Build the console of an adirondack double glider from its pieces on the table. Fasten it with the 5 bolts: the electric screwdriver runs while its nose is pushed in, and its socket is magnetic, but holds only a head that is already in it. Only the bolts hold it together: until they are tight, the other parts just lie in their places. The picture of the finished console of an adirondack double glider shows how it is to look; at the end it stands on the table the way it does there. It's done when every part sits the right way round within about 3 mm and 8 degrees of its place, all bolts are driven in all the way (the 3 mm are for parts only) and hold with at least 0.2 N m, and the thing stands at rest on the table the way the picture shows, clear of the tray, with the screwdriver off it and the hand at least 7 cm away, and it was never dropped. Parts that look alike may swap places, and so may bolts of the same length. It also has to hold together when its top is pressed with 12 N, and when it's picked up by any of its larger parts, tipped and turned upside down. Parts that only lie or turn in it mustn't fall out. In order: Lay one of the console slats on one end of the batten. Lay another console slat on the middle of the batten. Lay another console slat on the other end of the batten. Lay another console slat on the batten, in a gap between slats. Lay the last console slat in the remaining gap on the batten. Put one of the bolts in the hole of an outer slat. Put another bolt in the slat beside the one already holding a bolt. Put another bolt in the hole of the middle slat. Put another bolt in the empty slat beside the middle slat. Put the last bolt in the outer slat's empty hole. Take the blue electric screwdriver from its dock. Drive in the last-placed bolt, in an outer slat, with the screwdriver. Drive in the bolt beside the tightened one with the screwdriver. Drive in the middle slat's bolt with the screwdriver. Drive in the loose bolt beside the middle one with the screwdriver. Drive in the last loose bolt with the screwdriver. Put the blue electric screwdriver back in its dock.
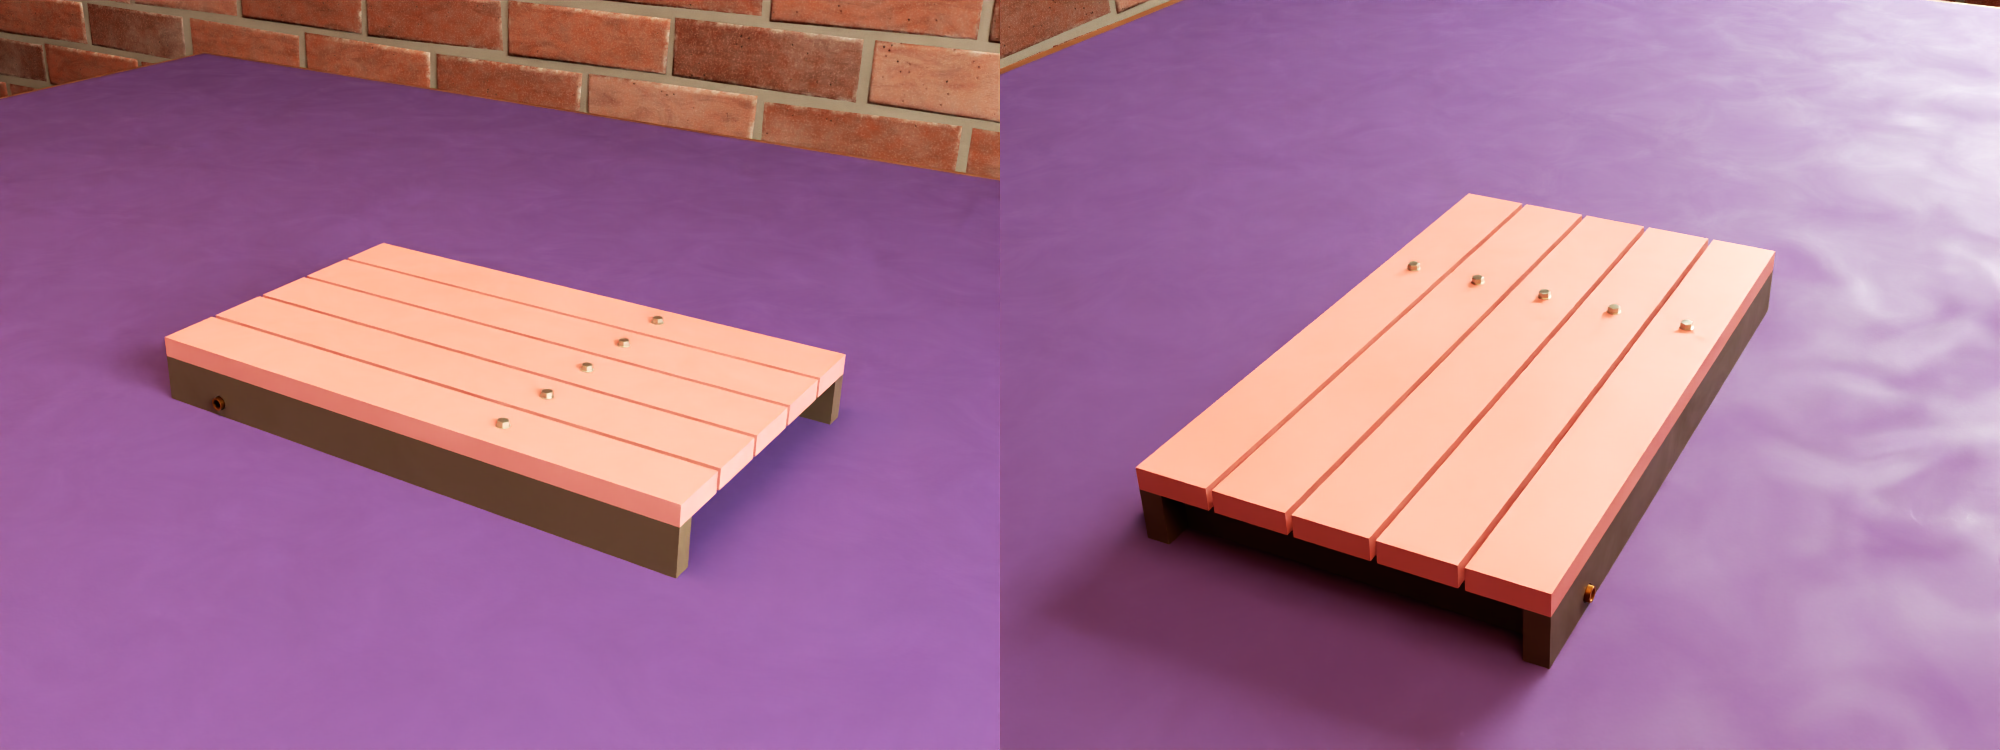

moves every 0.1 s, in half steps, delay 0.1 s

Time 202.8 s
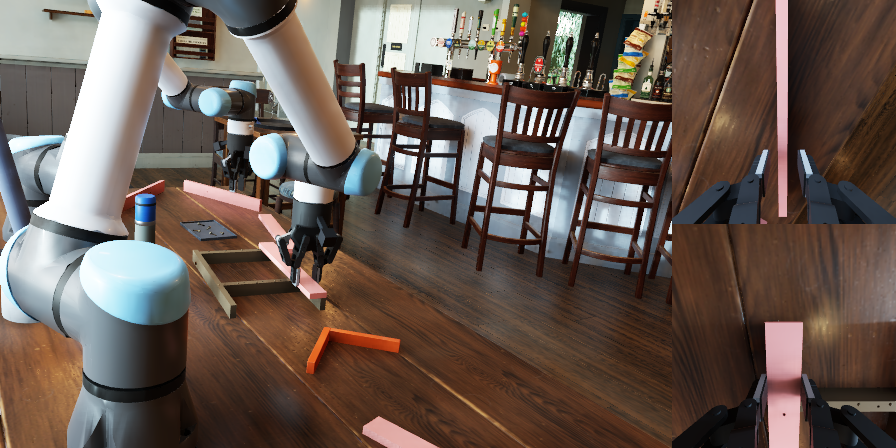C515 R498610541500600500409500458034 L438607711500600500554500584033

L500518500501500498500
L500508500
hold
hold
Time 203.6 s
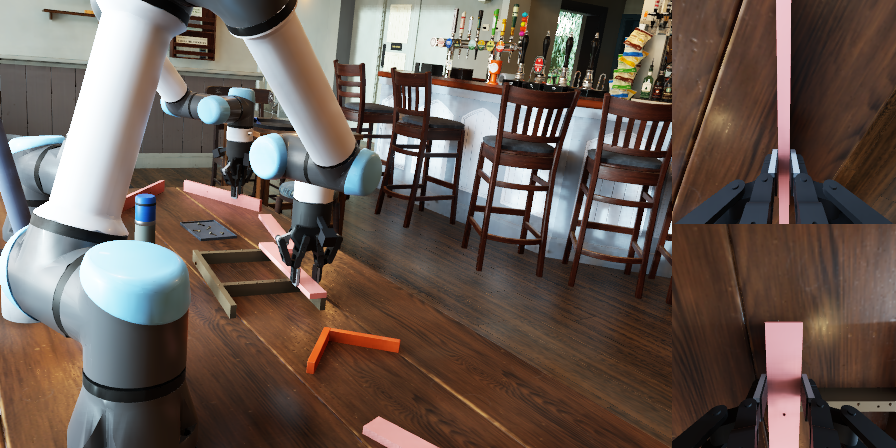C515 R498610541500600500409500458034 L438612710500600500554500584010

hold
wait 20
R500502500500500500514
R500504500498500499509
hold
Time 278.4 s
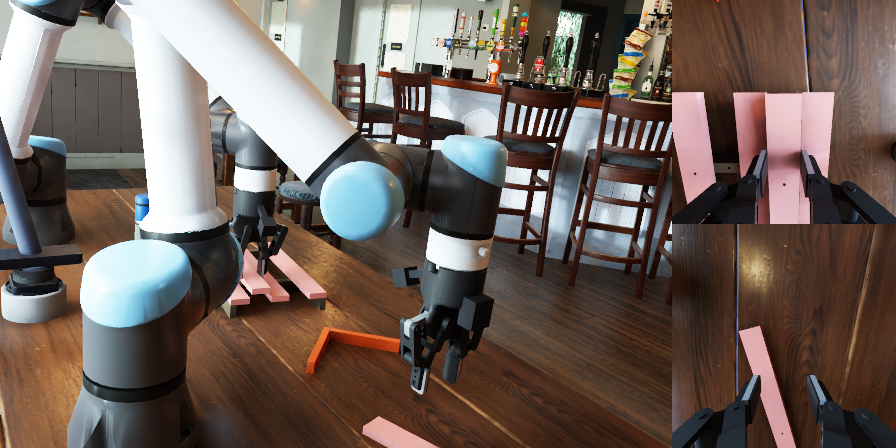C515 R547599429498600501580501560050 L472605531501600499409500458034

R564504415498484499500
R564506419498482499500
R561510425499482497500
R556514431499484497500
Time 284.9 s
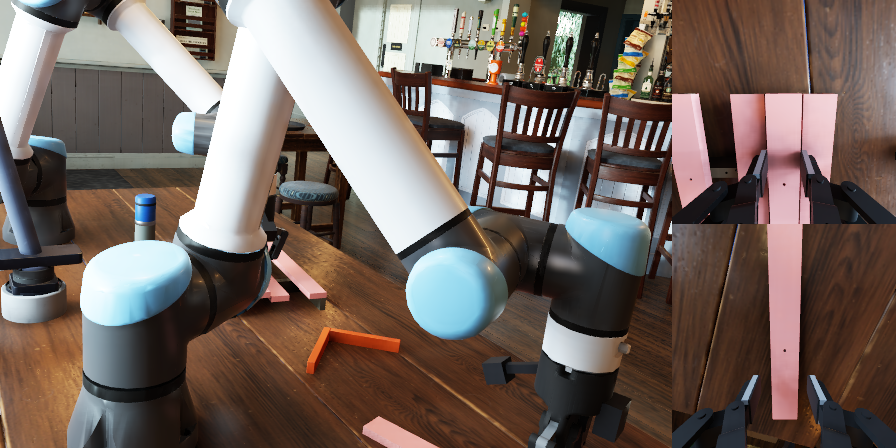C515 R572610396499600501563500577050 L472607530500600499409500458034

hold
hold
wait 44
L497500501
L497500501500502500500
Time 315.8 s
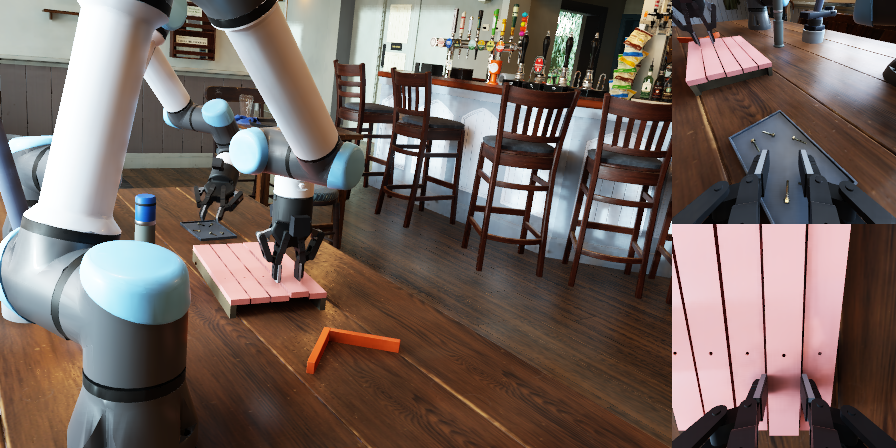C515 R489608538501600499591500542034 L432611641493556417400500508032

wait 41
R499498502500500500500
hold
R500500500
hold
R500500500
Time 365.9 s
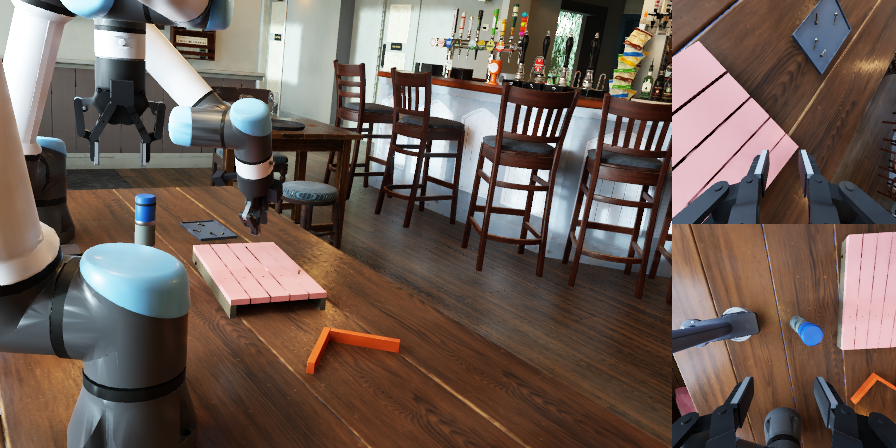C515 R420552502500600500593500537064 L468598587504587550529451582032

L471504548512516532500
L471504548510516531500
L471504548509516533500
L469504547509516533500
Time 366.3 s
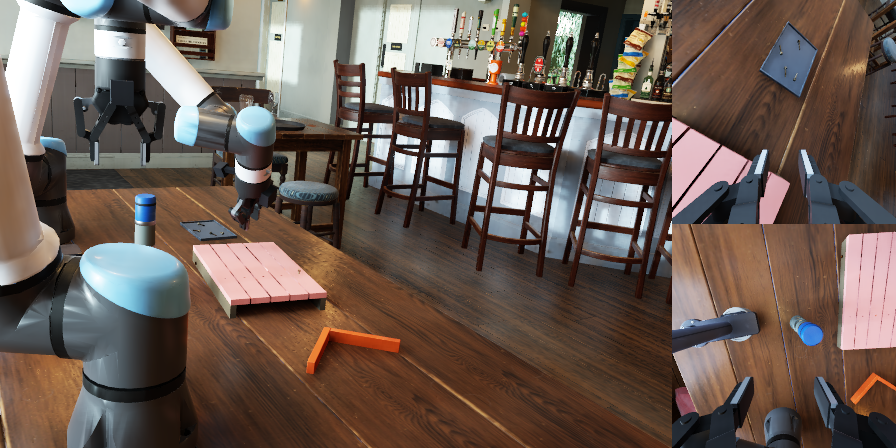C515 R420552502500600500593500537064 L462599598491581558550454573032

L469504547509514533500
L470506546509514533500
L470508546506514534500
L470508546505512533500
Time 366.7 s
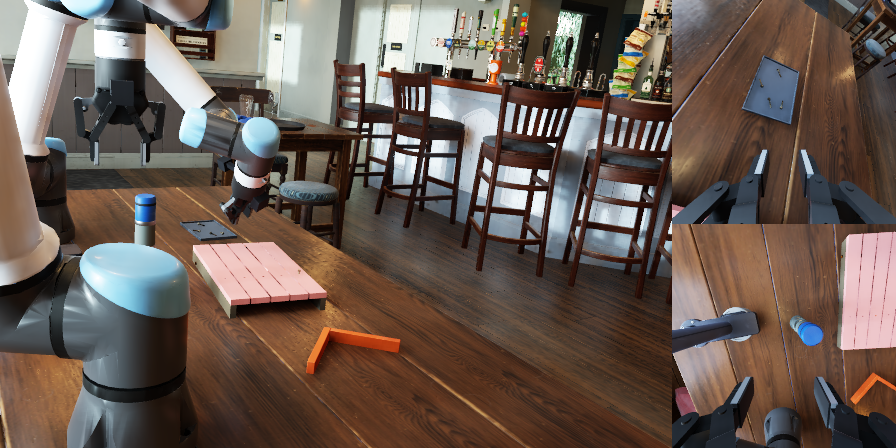C515 R420552502500600500593500537064 L455600609479574564569465563032

L472508546504512535500
L472510546504512535500
L475512544504510535500
L475516544502510534500
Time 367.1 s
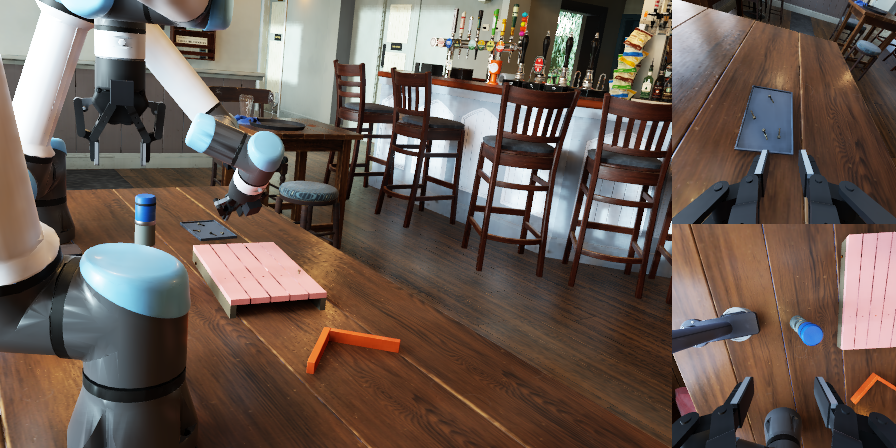C515 R420552502501600500593500537064 L449602619468565568581482556032

L476522542502508529500
L480526535502504519500
L485532522502502510500
L492528512
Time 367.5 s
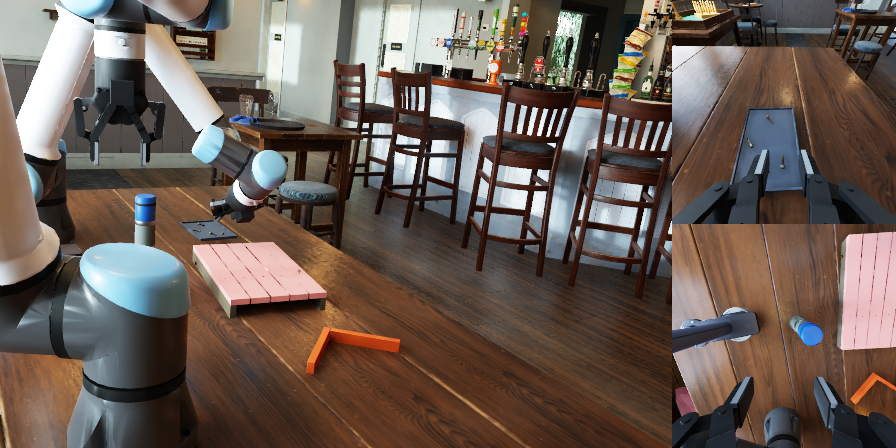C515 R420552502501600500593500537064 L443606628458557571586499551032

L496522505
L498512499
hold
L500500500
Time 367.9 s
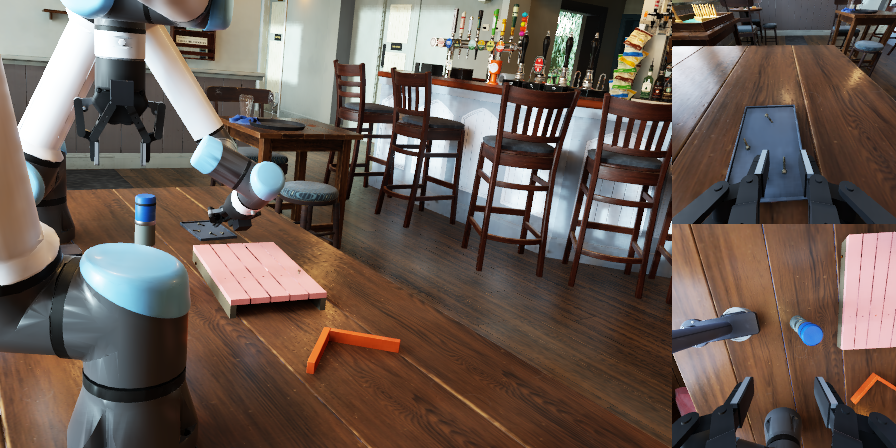C515 R420552502501600500593500537064 L442611629458556572586500551032

hold
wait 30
L500500500500500500481
L502504501
L501508503
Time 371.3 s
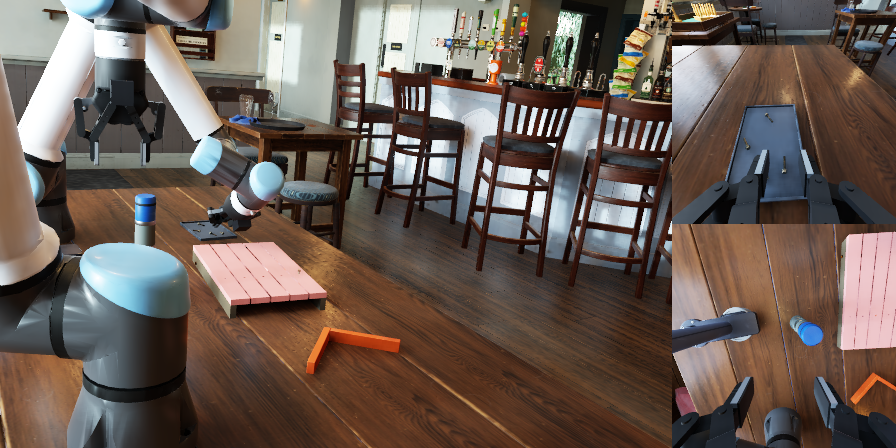C515 R420552502500600500593500537064 L442611629458556572586500550031

L501510503
L502510501
L500512500
L500512500
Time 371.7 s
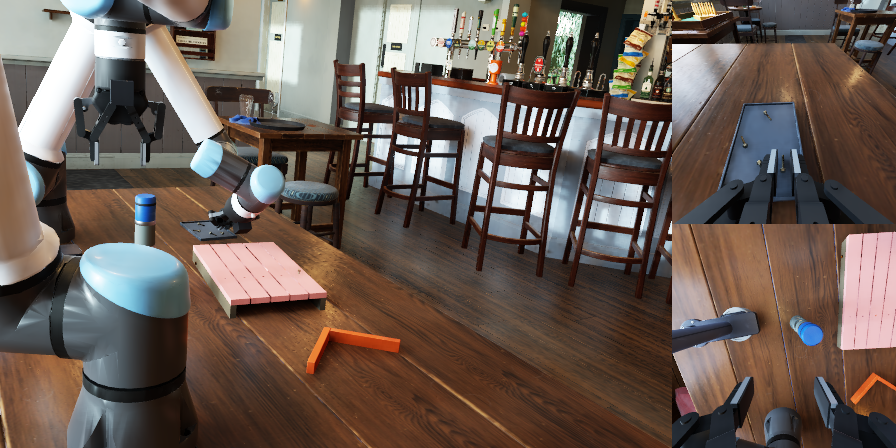C515 R420552502500600500593500537064 L443613629458556572586500551013

L500512500
L500510500
L498508499
L500500500
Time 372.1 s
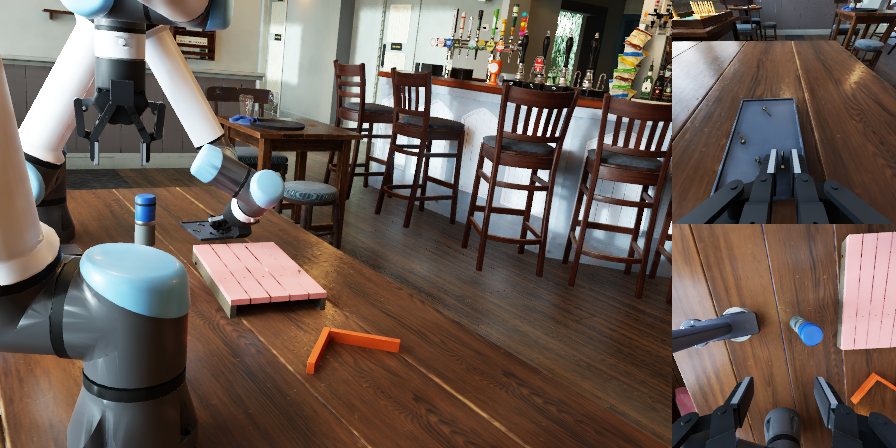C515 R420552502500600500593500537064 L443615629458556572586500550013

hold
hold
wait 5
L500502500500500500493
L500502500500500500493
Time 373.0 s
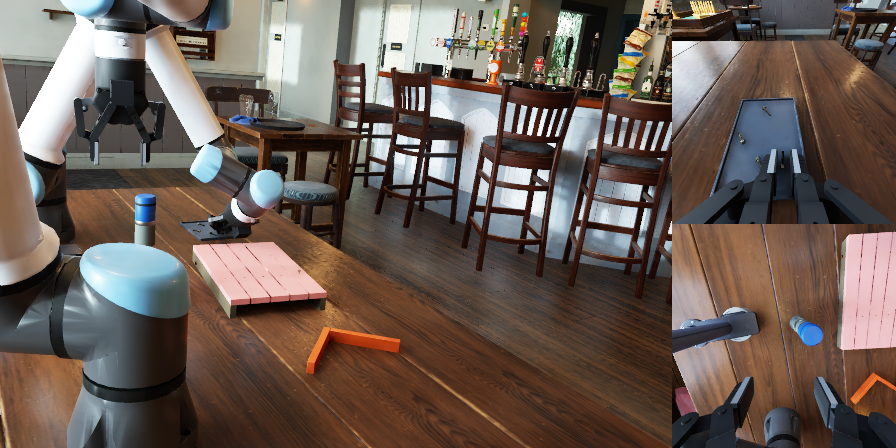C515 R420552502500600500593500537064 L443615629458556572586500550013

hold
hold
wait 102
L501492498
L502470496
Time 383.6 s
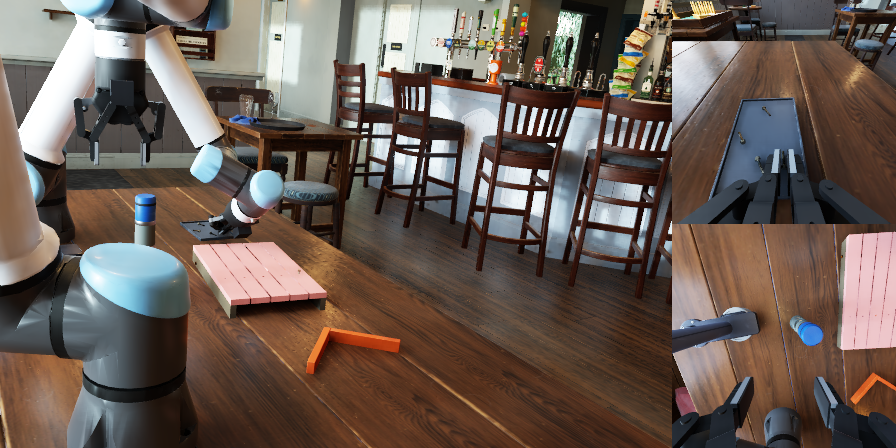C515 R420552502500600500593500537064 L443615629458556572586500550006

L508452488499500497500
L515450472494498489500
L522458457489498482500
L526466448485498475500
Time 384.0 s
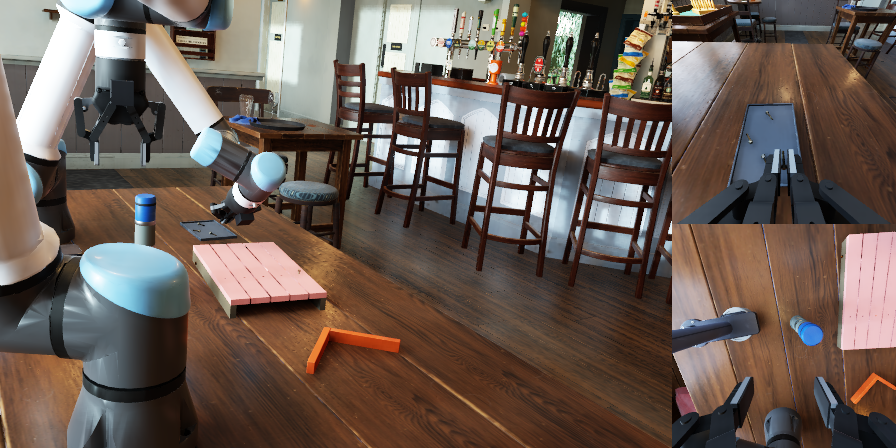C515 R420552502500600500593500537064 L445606625461560570586497551006

L529476443483496470500
L532480440481496469500
L532484440479496468500
L531488437479494470500
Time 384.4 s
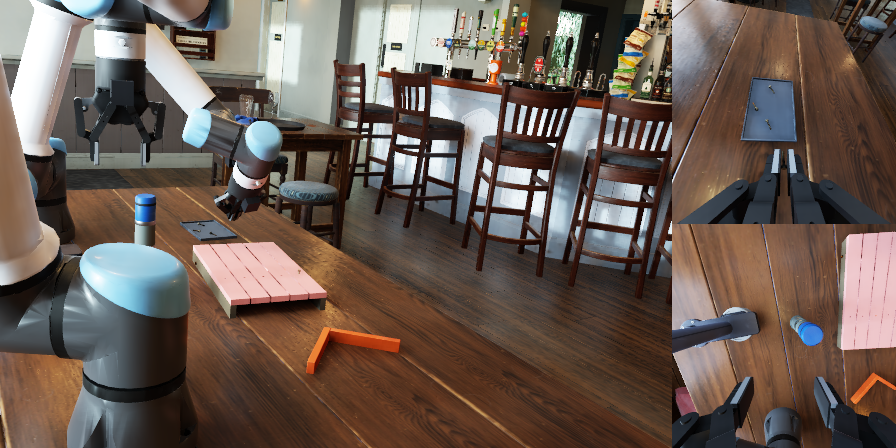C515 R420552502500600500593500537064 L451601612474575561583485554006

L532492436479494470500
L533494434477494469500
L532496436476494471500
L532496436476492471500
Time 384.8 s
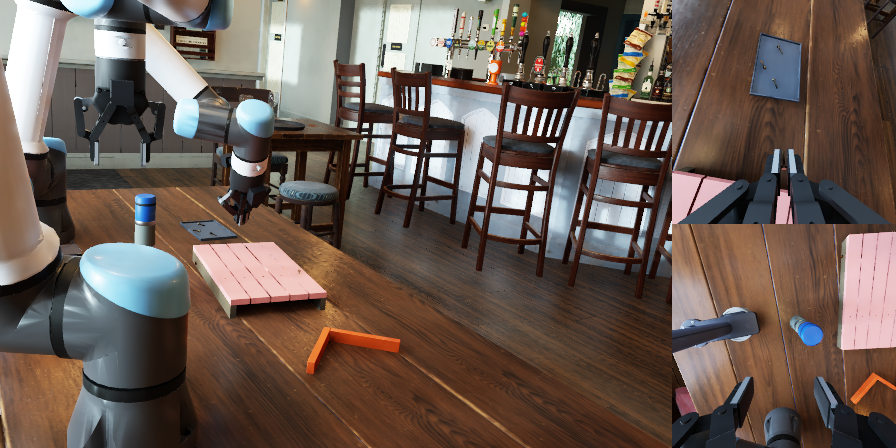C515 R420552502500600500593500537064 L458599598490588547576477560006

L532496436475492473500
L535494435473492472500
L536494433473492472500
L535496435474492475500
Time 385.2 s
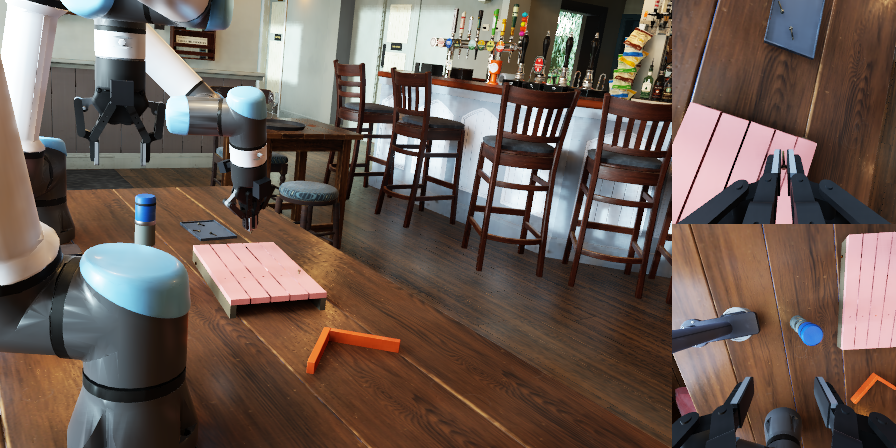C515 R420552502500600500593500537064 L465597584506595530567474569006

L534498436473492477500
L534498436472492476500
L531498437472492476500
L532498436469492477500
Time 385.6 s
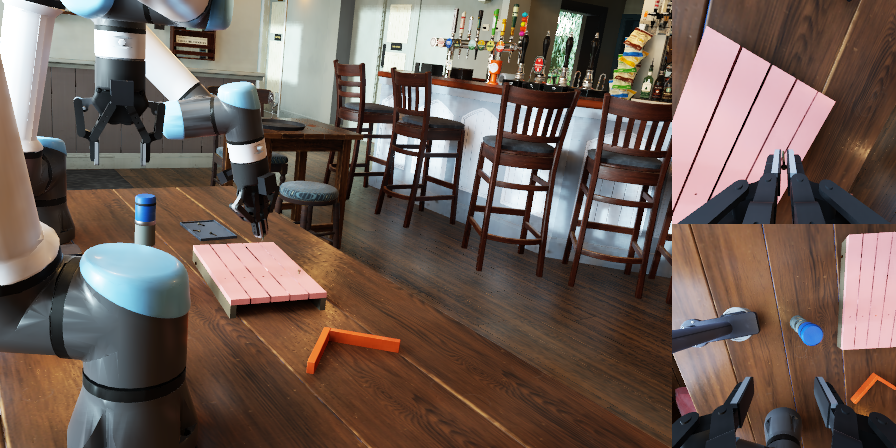C515 R420552502500600500593500537064 L472597570521597513558477578006

L531502437469494477500
L533504438470494479500
L531506442472492480500
L529512447473494483500
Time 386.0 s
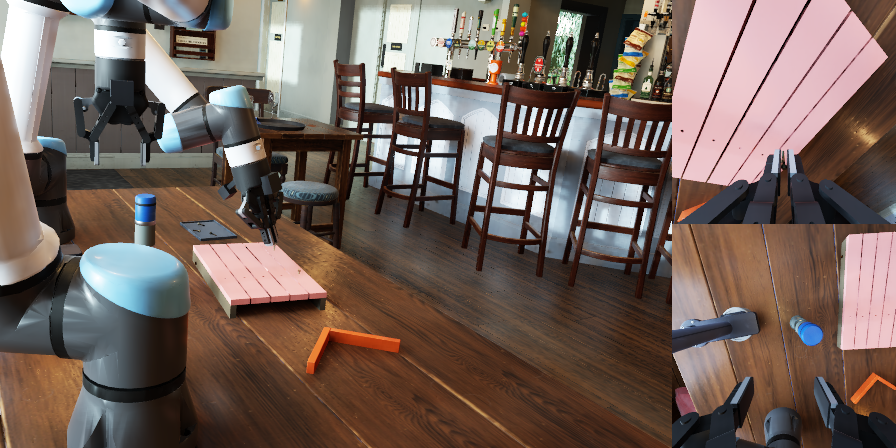C515 R420552502501600500593500537064 L479596556536593494551486585006

L523520455479496488500
L517528468488498492500
L508530482
L502526492
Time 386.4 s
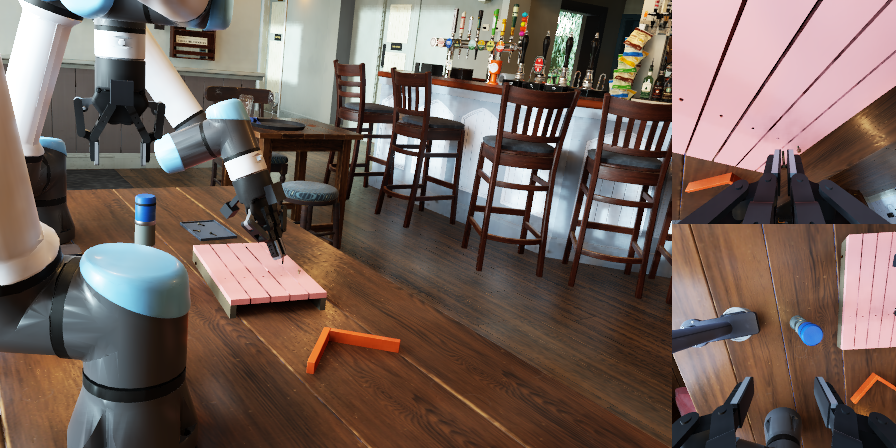C515 R420552502501600500593500537064 L483601548543589484548493588006

L500516496498500499500
L501508498
hold
hold
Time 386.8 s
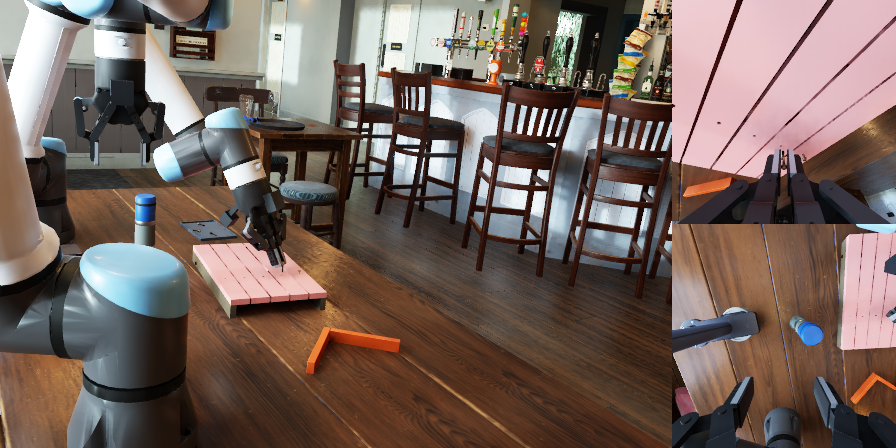C515 R420552502500600500593500537064 L484604547543589483548493588006

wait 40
L498500499
L496502498
L497506497
L499506497
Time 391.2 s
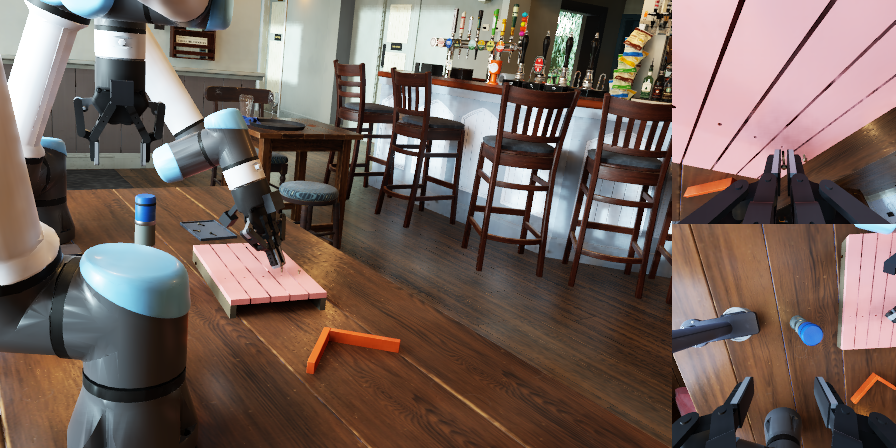C515 R420552502500600500593500537064 L483604547543589483548493588006

L500504500
hold
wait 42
L500502500
L500506500
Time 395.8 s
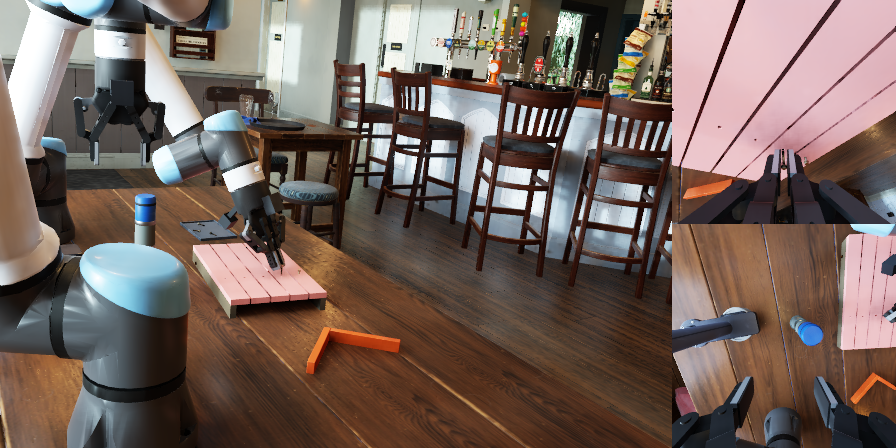C515 R420552502500600500593500537064 L483605547543589483548493588006

hold
hold
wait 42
L500502500
hold
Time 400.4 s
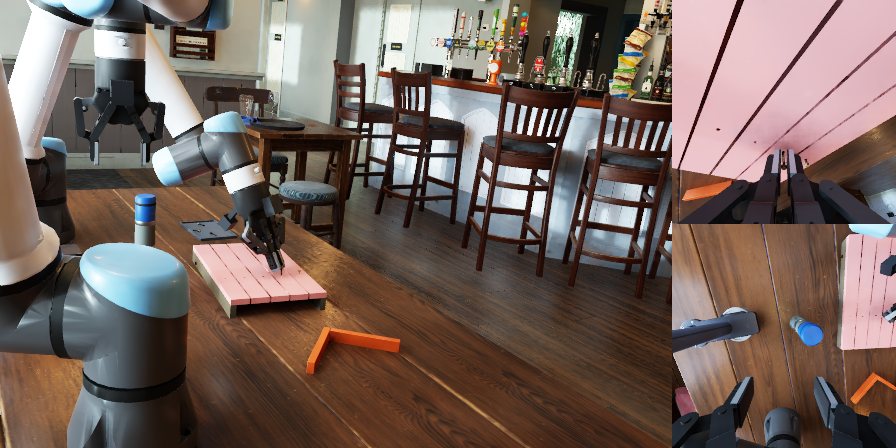C515 R420552502500600500593500537064 L483606547543589483548493588006

hold
hold
L500502500
hold
hold
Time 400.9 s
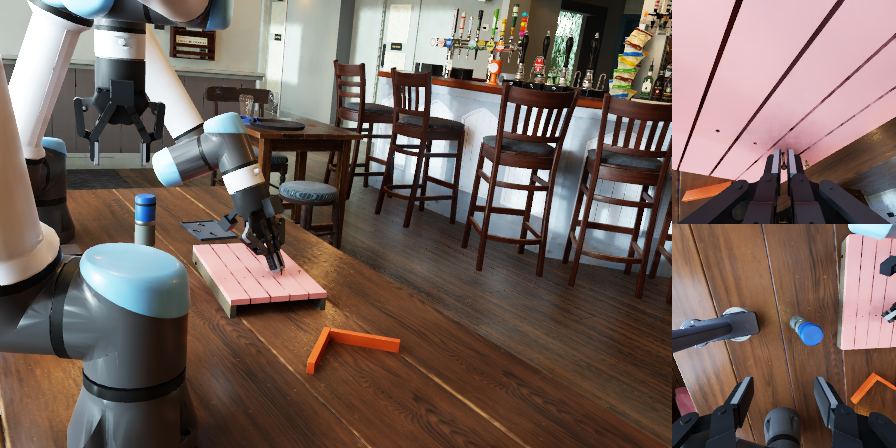C515 R420552502500600500593500537064 L483606547543589483548493588006

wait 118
L500500500500500500508
hold
hold
hold
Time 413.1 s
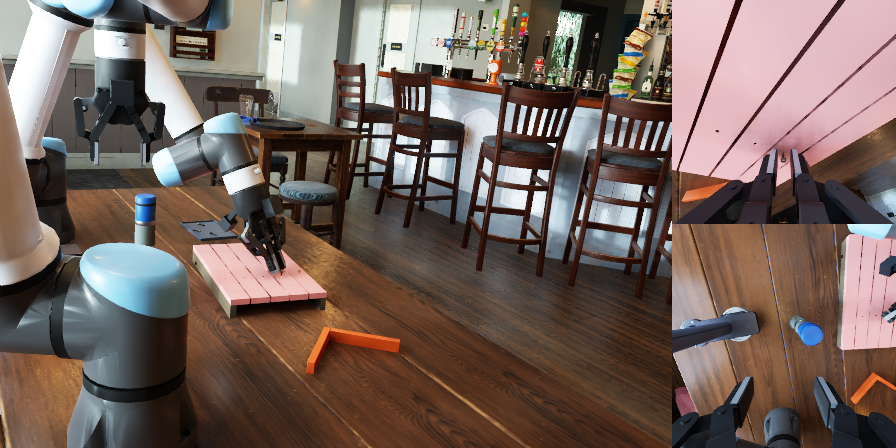C515 R420552502500600500593500537064 L483606547543589483548493588015

L499488502
L495466506
L483458523504500506500
L470466546508500517500
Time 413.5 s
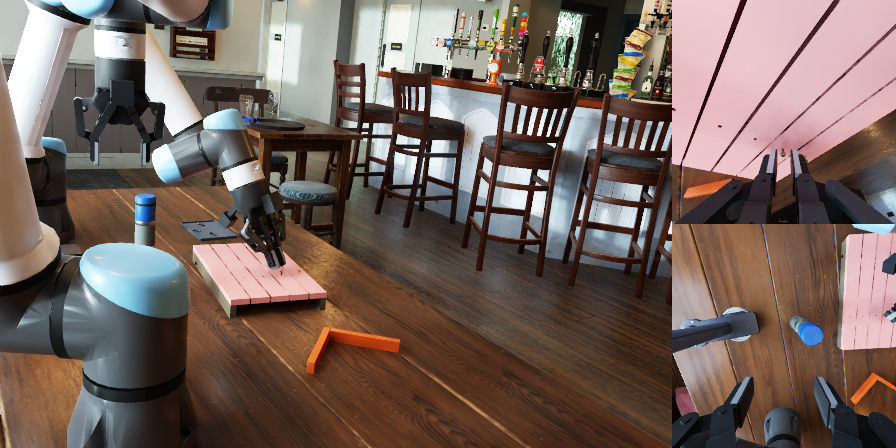C515 R420552502500600500593500537064 L483603547543589483548493588015

L461480561512498527500
L455488568515498534500
L454494571516498536518
L451498572516498536500
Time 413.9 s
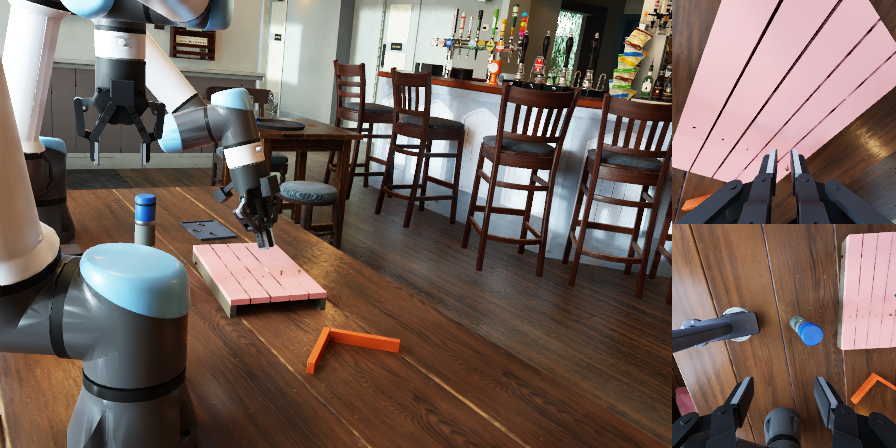C515 R420552502500600500593500537064 L475598559528595491548494588015

L451500572516498536500
L450502569516498536500
L451506572518498537500
L451506572518498537500
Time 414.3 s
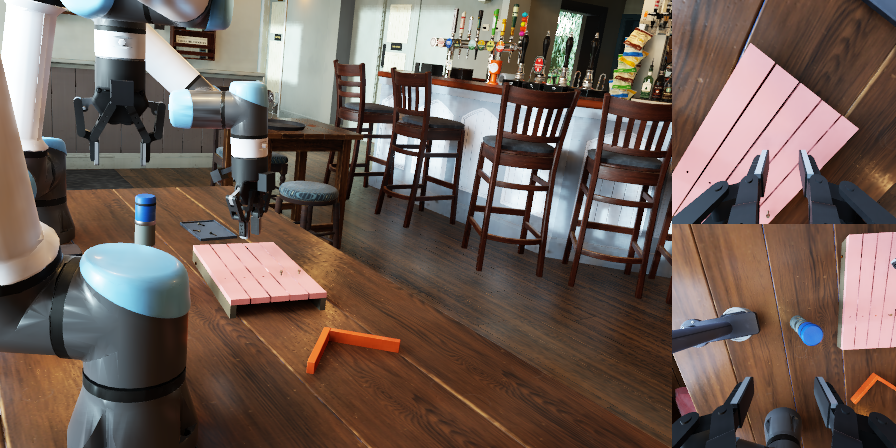C515 R420552502500600500593500537064 L465598574504600502548497588033

L453506573518498537500
L454508571519498535500
L455508569519498535500
L454506571518498537500
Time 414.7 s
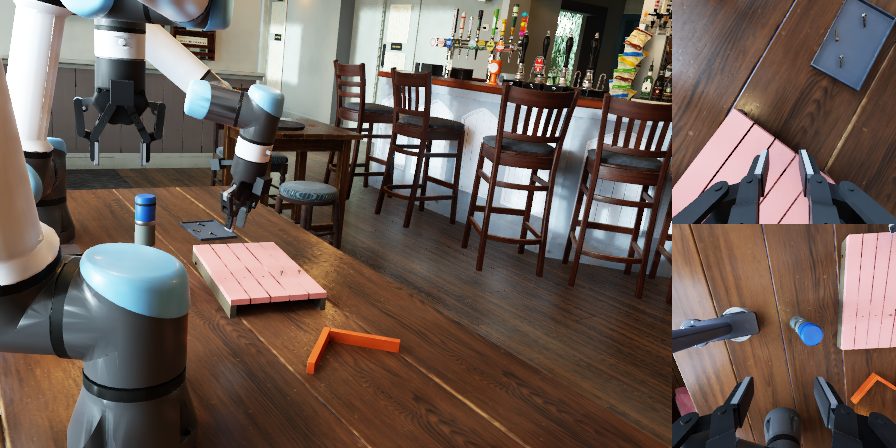C515 R420552502501600500593500537064 L454599590479597514547498588033

L453506573516498536500
L451506572516498536500
L452506570518498537500
L450508569519498535500
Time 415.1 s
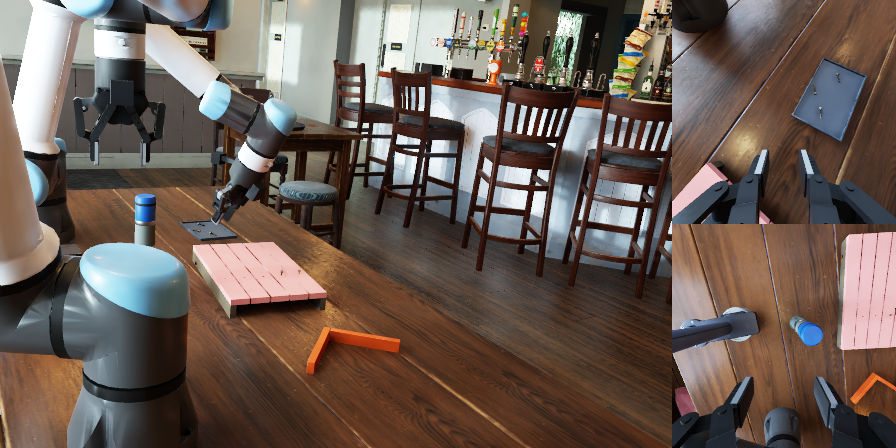C515 R420552502501600500593500537064 L444600605455586524546500589033

L452514570519500535500
L455516568517500534500
L461518561516498532500
L468520551514498526500
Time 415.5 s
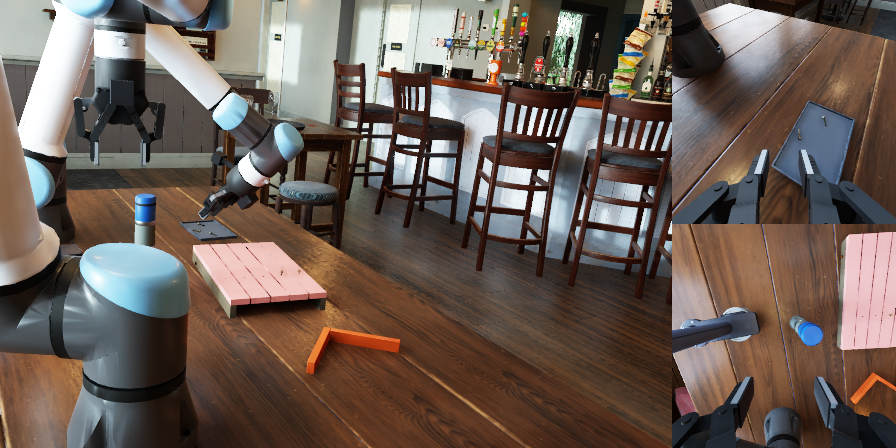C515 R420552502501600500593499537064 L434603620435568533546500589033

L473526540509500519500
L481530527504502511500
L491528515
L498522508502500501500
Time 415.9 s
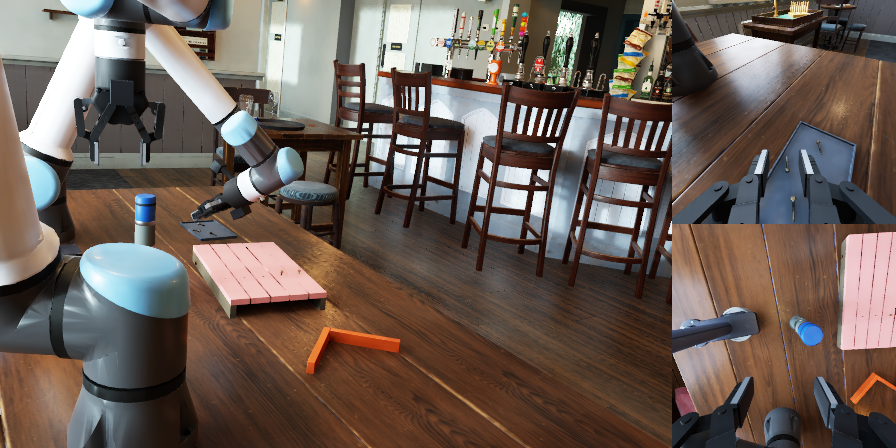C515 R420552502501600500593499537064 L428608629426556537545501589033

L501516503
hold
hold
hold
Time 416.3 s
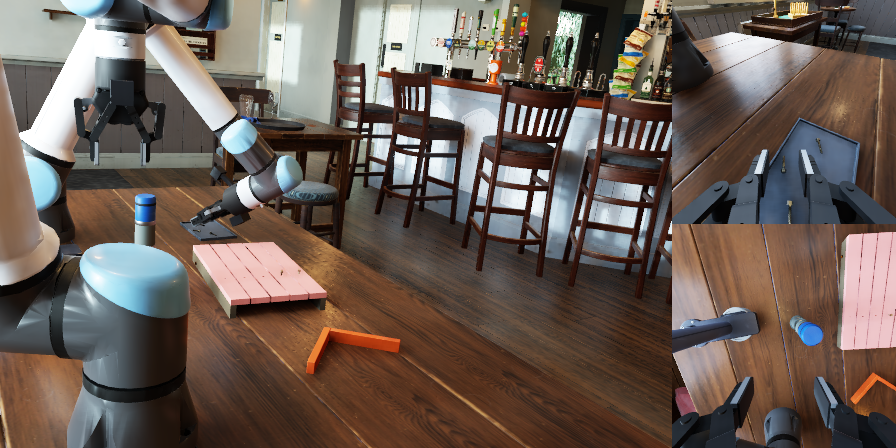C515 R420552502500600500593500537064 L428611630426556537545500589033

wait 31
L499500502500500500481
L499504502
L498508499
L498510499
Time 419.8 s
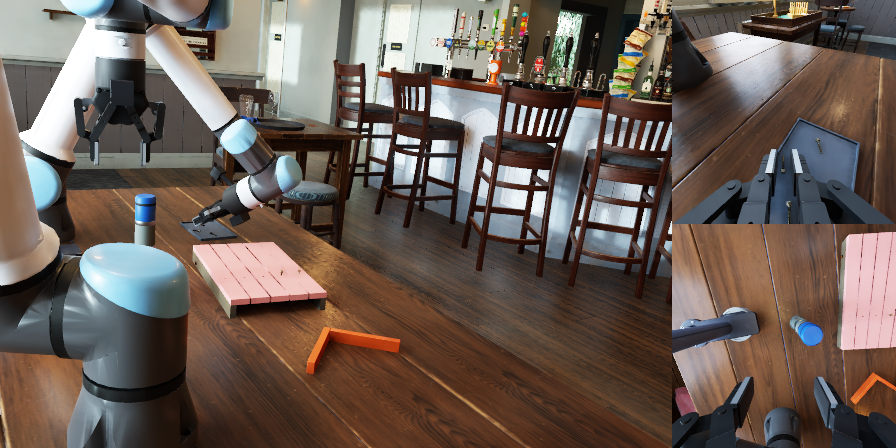C515 R420552502500600500593500537064 L428611630426556537545500589013

L500512500
L499512502
L498510499
L500510500
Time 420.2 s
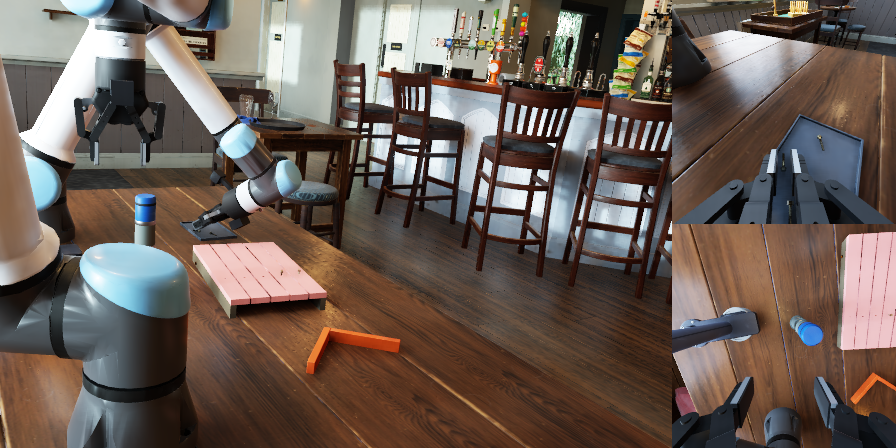C515 R420552502500600500593500537064 L428614630426556537545500589014

L502510501
L500506500
L500500500
hold
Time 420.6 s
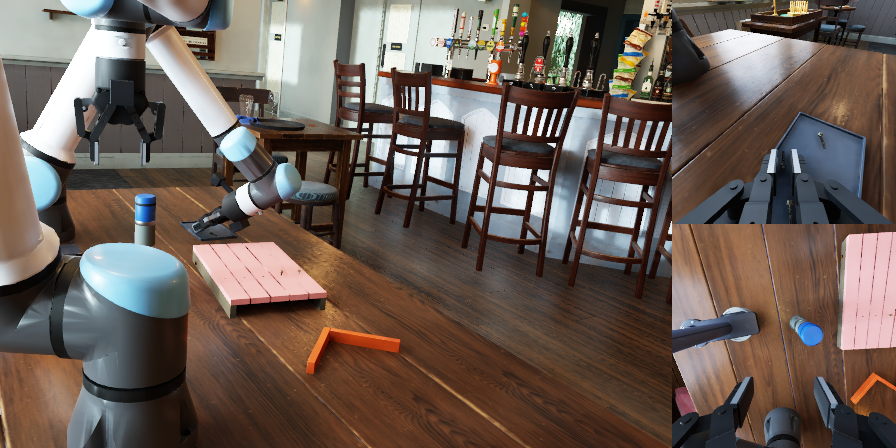C515 R420552502500600500593500537064 L428615630426556537545500589014

hold
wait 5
L500502500500500500486
hold
L498502499
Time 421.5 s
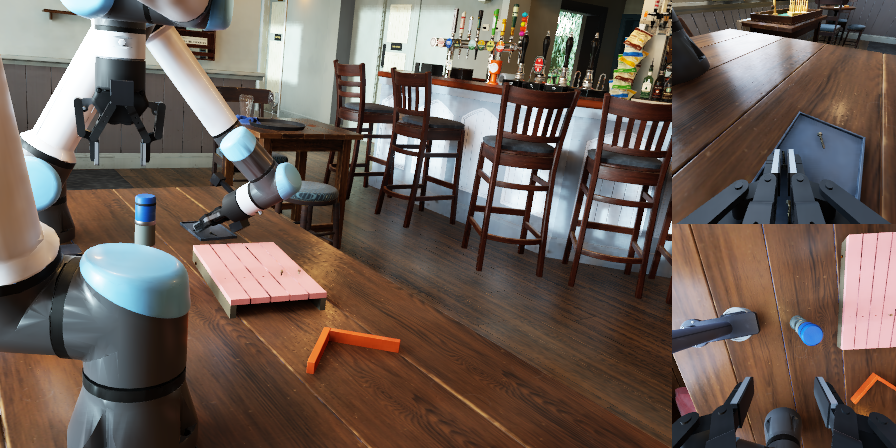C515 R420552502500600500593500537064 L428615630426556537545500589006

hold
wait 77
L500496500
L502476496
L506454487501500498500
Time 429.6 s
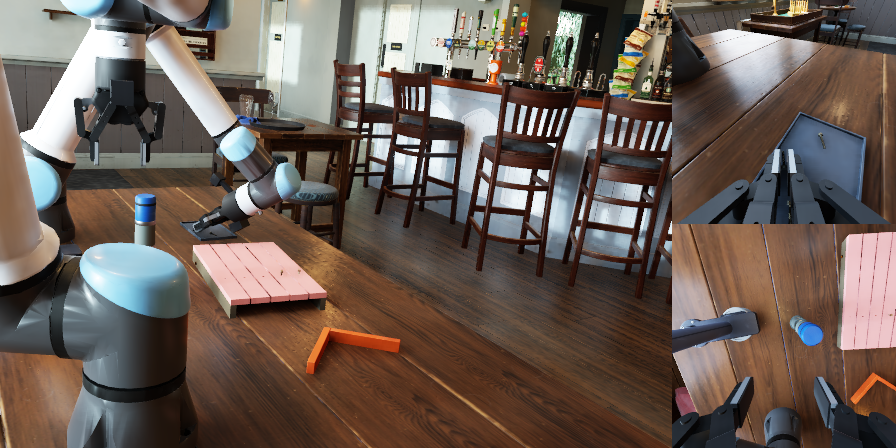C515 R420552502500600500593500537064 L428615630426556537545500589006

L516450470505498489500
L525456456508496482500
L528464449510494474500
L530474445511492467500
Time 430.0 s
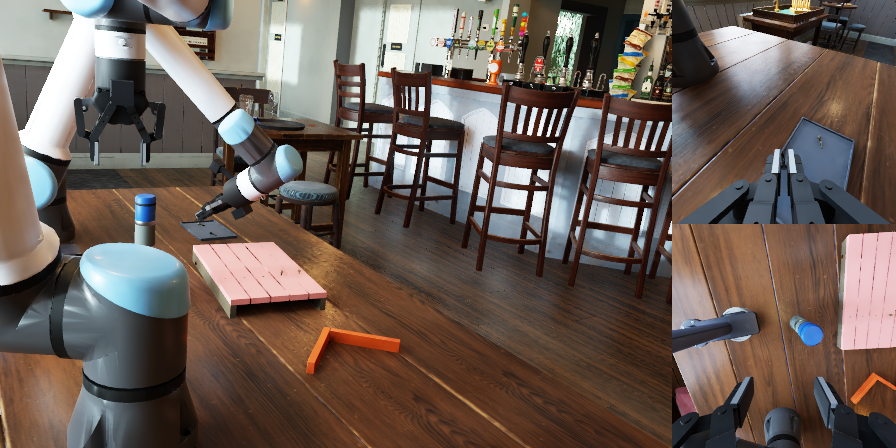C515 R420552502500600500593500537064 L431605624430560539544494590006

L530482441512490466500
L531486437512490466500
L531490437509490467500
L534492436508490464500
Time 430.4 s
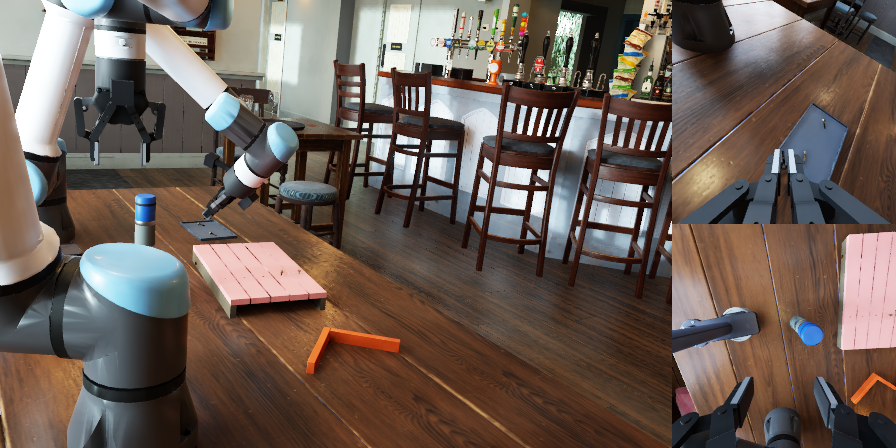C515 R420552502500600500593500537064 L437601611444572540534476591006

L534494436508488464500
L534494436505488465500
L533494438503488464500
L534496436503488464500
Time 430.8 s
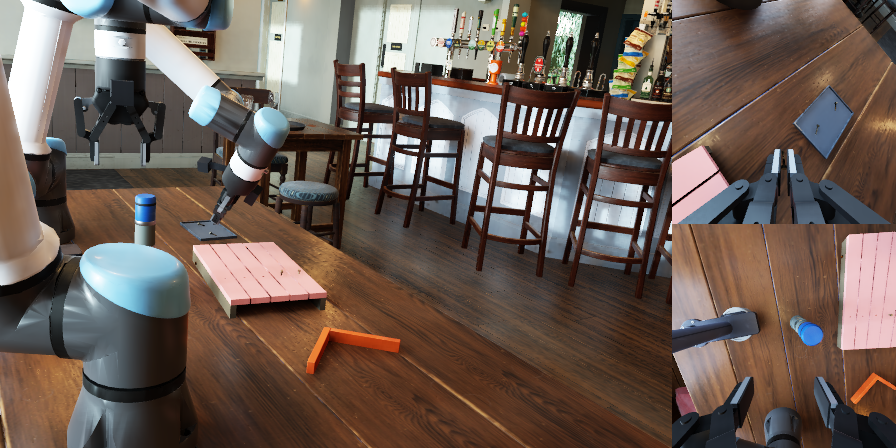C515 R420552502500600500593500537064 L444599597460582541519463591006

L534496436503486464500
L535496435501486465500
L535496435499486464500
L534496436499486464500
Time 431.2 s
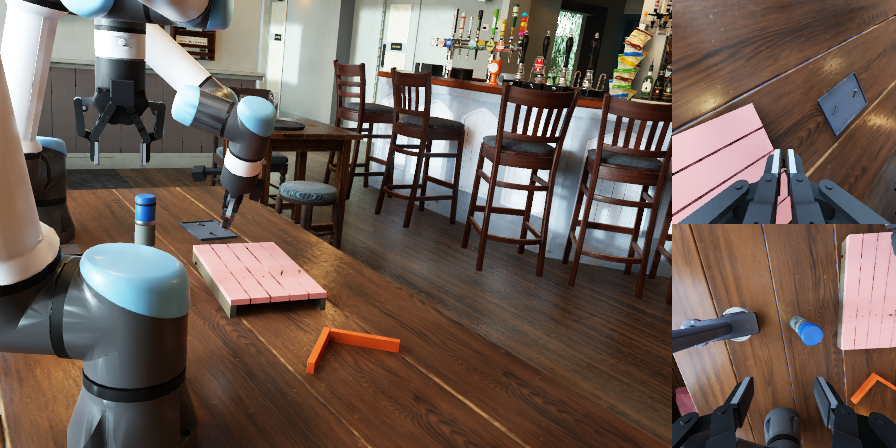C515 R420552502500600500593500537064 L452598583479589540499458591006

L535496435496486465500
L534496436494486464500
L535498435494486464500
L535498435494486466500
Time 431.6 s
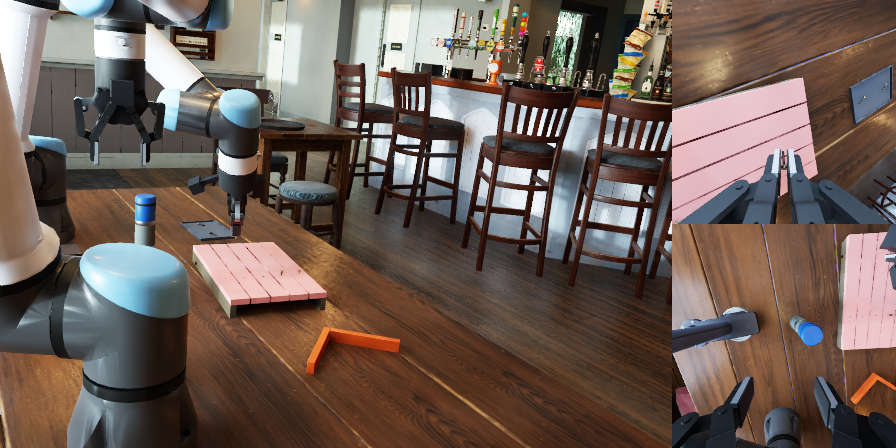C515 R420552502500600500593500537064 L459597569498593538479463590006

L537498435492486465500
L536498437490484465500
L535502439489486466500
L532508440490486469500
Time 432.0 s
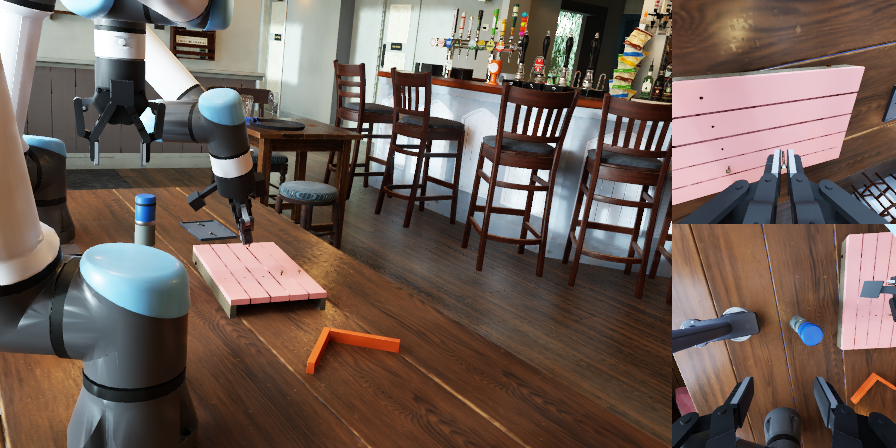C515 R420552502500600500593500537064 L467596554518592534460475588006

L529514443489488471500
L525518450491490476500
L518524466493494486500
L512530479496498494500
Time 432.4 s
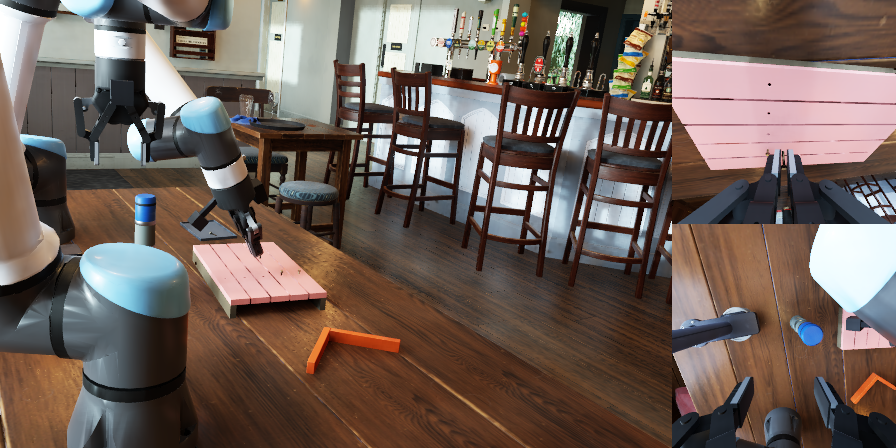C515 R420552502501600500593500537064 L473598542534589530449491585006

L506528492
L503520497
L500510500
hold
